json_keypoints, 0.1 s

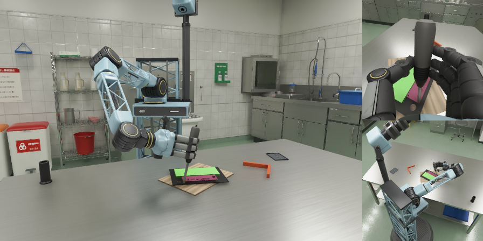R 688 272 166, -57 78 -26, 80 60 2, 31, tips 0 -28 175, 30 26 177, 0 26 177, -30 25 177. Base. Camera 1651 323 444, -98 -9 -17, -9 100 0
{"arm": {"points": [756.0, 178.3, 197.5, 667.3, 256.7, 165.3, 708.0, 286.9, 166.6], "thumb": [0.0, -28.5, 175.5], "index": [30.3, 26.5, 177.1], "middle": [0.0, 25.5, 177.3], "ring": [-30.3, 24.7, 177.2]}, "base": [0.0, 0.0, 0.000]}

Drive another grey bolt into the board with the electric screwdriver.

{"arm": {"points": [742.3, 195.7, 209.2, 662.7, 274.5, 162.7, 691.3, 295.8, 163.5], "thumb": [0.0, 0.0, 164.2], "index": [30.3, 11.9, 172.8], "middle": [0.0, 9.7, 171.5], "ring": [-30.3, 8.6, 171.9]}}
